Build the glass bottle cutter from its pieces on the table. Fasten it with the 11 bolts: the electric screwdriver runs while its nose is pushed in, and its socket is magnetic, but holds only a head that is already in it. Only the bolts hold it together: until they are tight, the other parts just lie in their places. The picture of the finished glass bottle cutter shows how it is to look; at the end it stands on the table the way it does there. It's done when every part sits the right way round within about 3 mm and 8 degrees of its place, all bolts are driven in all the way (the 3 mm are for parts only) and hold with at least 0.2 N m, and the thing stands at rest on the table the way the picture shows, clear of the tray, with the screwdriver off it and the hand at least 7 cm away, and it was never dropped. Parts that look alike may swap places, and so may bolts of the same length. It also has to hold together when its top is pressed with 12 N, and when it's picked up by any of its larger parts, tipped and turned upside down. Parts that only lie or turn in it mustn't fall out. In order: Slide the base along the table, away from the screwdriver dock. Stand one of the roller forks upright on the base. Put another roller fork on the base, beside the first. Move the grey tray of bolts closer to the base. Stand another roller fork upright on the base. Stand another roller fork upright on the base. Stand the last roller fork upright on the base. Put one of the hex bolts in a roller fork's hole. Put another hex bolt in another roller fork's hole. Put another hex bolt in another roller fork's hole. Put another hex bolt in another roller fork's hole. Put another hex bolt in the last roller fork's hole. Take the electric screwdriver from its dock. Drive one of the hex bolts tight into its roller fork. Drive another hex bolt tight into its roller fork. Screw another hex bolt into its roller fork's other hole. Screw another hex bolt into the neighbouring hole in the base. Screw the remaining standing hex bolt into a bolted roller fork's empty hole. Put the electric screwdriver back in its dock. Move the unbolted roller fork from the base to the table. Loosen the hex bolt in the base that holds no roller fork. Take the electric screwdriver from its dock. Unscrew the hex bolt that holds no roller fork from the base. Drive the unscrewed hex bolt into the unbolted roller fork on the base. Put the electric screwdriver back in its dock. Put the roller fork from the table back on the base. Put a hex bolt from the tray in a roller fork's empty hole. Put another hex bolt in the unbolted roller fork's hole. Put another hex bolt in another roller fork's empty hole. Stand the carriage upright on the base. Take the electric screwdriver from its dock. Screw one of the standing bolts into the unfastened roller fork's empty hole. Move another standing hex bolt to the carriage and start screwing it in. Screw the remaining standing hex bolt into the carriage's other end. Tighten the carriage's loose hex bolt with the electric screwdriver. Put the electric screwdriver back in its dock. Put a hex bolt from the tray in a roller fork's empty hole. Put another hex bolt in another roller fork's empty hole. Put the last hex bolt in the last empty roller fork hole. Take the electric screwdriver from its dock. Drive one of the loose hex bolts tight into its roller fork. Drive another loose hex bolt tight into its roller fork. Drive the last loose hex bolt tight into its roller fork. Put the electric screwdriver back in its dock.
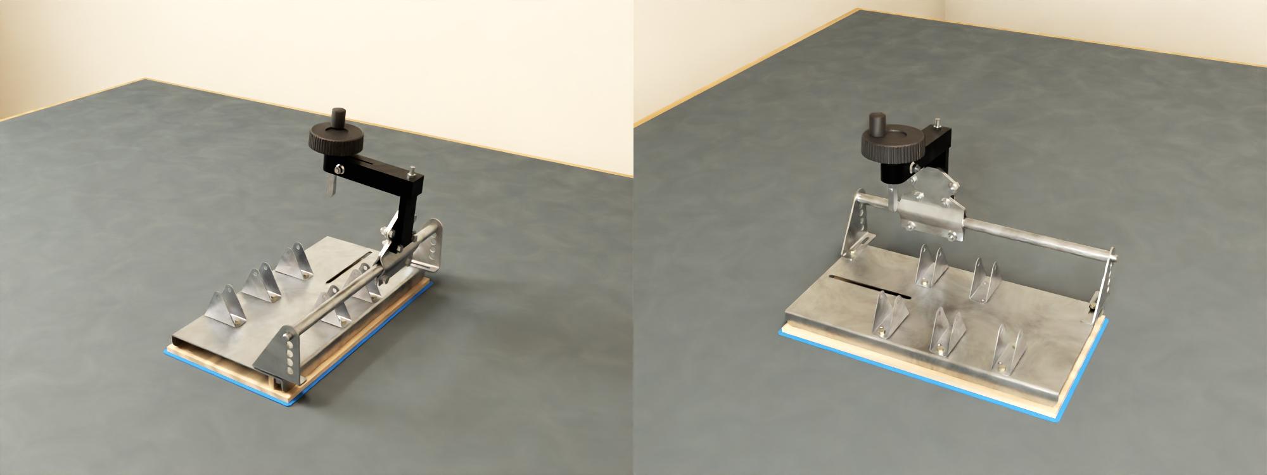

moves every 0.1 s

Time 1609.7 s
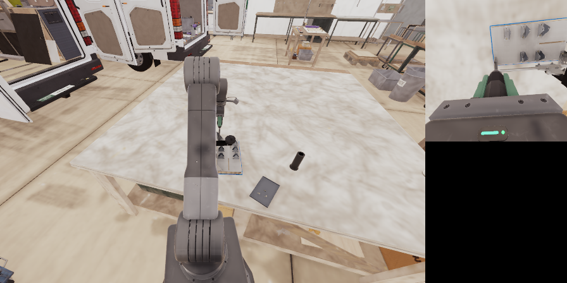C543 R510648447501600500495500400032e492546366

hold
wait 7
R500500498
R500501498
R500503499
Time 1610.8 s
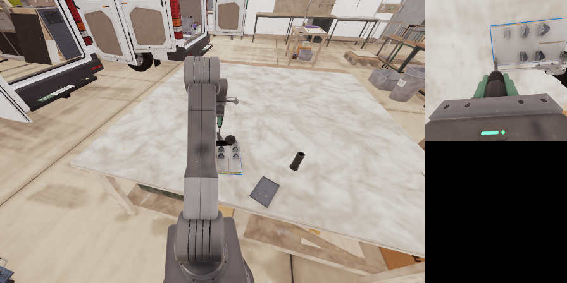C543 R510648446501600501495501400032e492546366

R500504499
hold
hold
hold
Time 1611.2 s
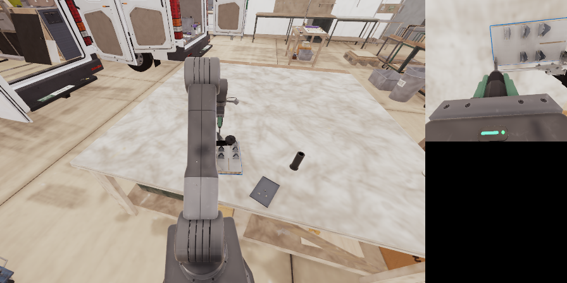C543 R510649447501600500495500400032e492547367

hold
R499503498
hold
R499503498
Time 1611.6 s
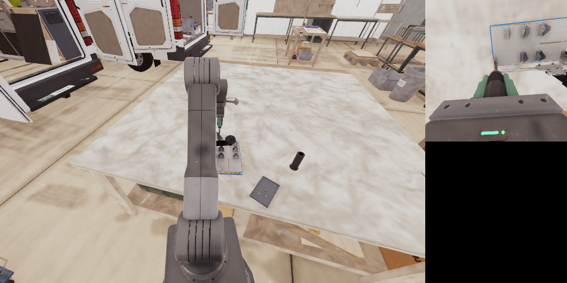C543 R510649447501600500495501400032e492546367

hold
hold
R500502498
hold
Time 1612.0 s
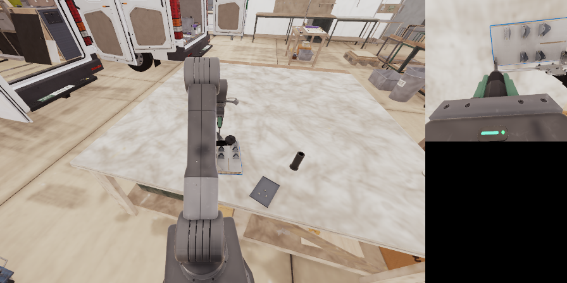C543 R510649447501600501495501400032e492547367

R500503498
hold
hold
hold
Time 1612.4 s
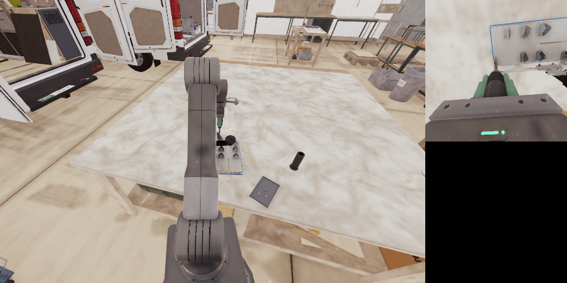C543 R510649447501600501495501400032e492547367

hold
hold
hold
hold
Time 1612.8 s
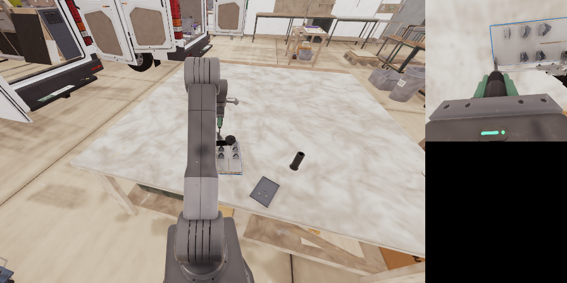C543 R510649447501600501495501400032e492547367

hold
hold
hold
hold
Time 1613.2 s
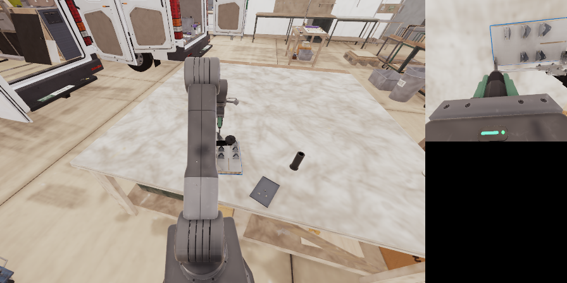C543 R510649447501600501495501400032e492547367

R499502499
R499500499
R499499498
R500499498
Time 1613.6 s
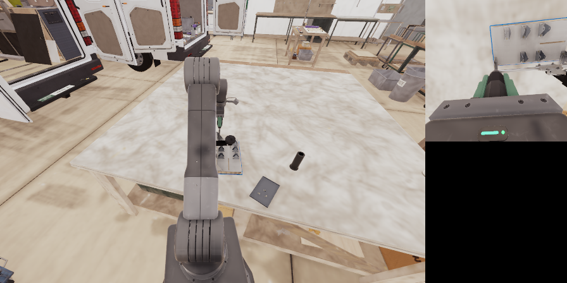C543 R510649447501600500495500400032e492546366

hold
hold
hold
hold
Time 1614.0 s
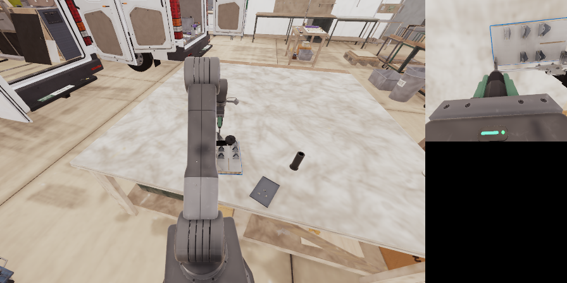C543 R510649447501600500495501400032e492546366

hold
hold
hold
hold
